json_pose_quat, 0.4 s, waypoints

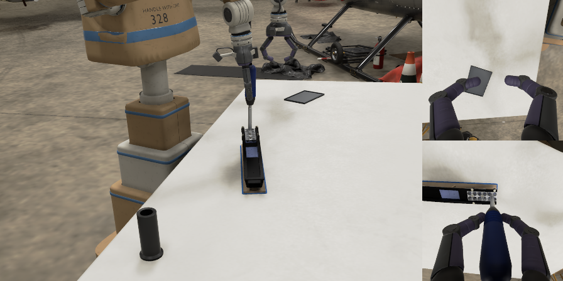R 484 -159 171, 9 7 -99, -49 87 2, 25, tips 0 -20 145, 0 21 146. L 390 258 171, 0 -1 -100, -98 -18 0, 40, tips 0 28 130, 0 -28 131. Base. Camera 1108 -1338 558, -51 78 -37, 85 53 -6
{"right": {"position": [0.484, -0.159, 0.171], "rotation": [0.050, -0.252, 0.966, 0.021], "gripper": 0.025, "thumb": [0.000, -0.020, 0.145], "index": [0.000, 0.021, 0.146]}, "left": {"position": [0.390, 0.258, 0.171], "rotation": [0.003, 0.768, -0.640, 0.001], "gripper": 0.040, "thumb": [0.000, 0.028, 0.130], "index": [0.000, -0.028, 0.131]}, "base": [0.000, 0.000, 0.000]}

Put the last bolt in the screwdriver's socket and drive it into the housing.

{"right": {"position": [0.482, -0.159, 0.164], "rotation": [0.047, -0.252, 0.966, 0.021], "gripper": 0.010, "thumb": [0.000, 0.006, 0.133], "index": [0.000, -0.019, 0.124]}, "left": {"index": [0.000, -0.027, 0.130]}}
